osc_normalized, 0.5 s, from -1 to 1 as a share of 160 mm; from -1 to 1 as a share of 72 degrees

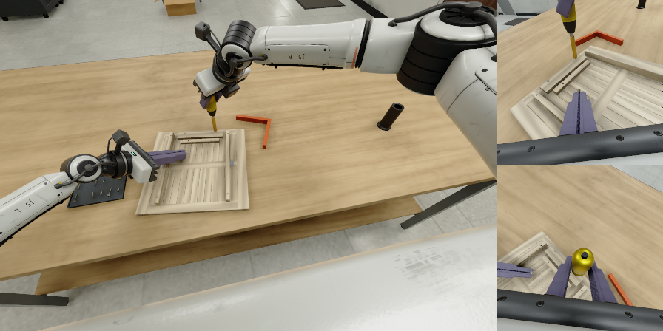R 665 -7 151, 51 29 -81, 50 -87 0, 32. L 579 111 28, 47 -67 -57, -82 -57 0, 2. Base. Head -12 55. Camera 140 -15 541, 56 -12 -82, -21 -98 0

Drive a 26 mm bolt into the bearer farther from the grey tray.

[0.005, 0.000, -0.021, 0.000, 0.000, 0.000, 1.00, 0.000, 0.000, 0.000, 0.000, 0.000, 0.000, 1.00, 0.000, 0.000, 0.000, 0.000, 0.000]
